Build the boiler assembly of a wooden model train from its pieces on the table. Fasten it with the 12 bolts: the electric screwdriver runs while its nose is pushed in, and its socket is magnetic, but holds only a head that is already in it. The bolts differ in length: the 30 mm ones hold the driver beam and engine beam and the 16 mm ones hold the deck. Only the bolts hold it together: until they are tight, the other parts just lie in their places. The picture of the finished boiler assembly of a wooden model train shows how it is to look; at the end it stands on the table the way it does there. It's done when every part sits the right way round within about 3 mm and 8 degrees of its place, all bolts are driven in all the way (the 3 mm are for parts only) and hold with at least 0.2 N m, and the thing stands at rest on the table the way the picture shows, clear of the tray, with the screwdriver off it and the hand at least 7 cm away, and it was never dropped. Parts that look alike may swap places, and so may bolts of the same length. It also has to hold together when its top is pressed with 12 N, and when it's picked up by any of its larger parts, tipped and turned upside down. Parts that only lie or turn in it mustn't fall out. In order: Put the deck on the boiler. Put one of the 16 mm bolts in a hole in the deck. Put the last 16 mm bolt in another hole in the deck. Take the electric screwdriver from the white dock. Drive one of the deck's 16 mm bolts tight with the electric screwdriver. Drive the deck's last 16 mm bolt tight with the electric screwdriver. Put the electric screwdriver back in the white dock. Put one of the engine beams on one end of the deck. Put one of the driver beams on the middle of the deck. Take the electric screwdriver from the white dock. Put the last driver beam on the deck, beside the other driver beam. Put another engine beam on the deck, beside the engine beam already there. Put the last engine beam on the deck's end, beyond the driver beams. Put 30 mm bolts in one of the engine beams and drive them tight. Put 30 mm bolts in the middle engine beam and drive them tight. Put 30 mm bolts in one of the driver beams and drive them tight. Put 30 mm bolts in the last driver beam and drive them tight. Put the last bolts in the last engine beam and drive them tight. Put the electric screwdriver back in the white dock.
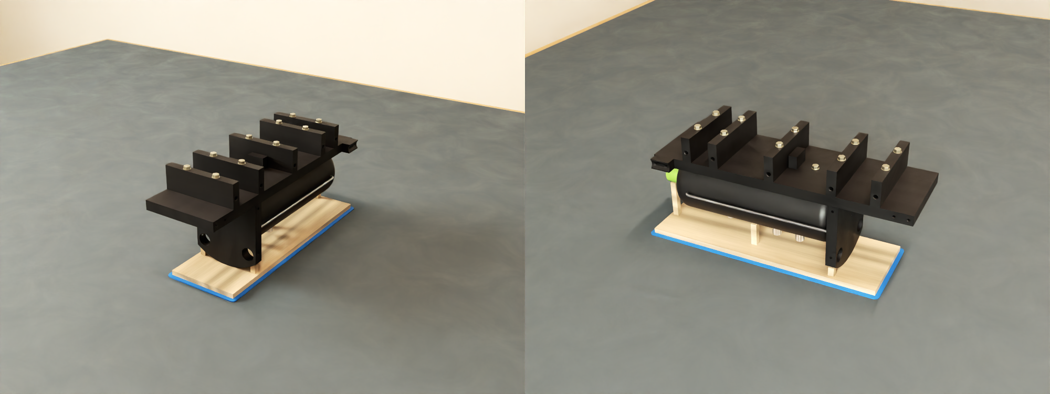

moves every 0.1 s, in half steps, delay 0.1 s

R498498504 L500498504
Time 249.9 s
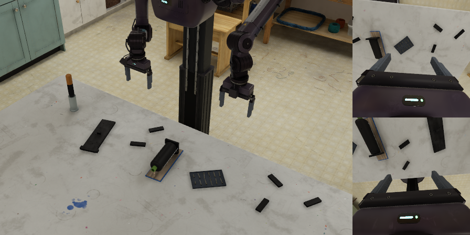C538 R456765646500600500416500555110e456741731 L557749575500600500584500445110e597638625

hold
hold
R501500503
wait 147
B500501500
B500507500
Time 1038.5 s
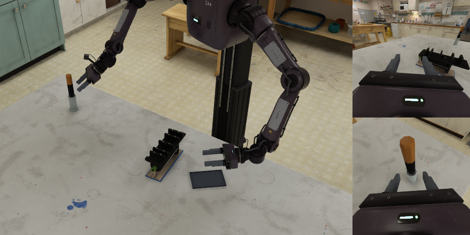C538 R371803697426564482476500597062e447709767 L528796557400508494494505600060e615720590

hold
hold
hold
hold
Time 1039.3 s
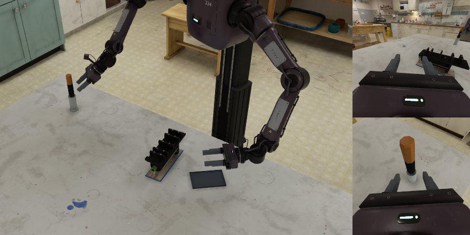C538 R371803697426564482476500597062e447709767 L528796557400508494494505600060e615720590

done
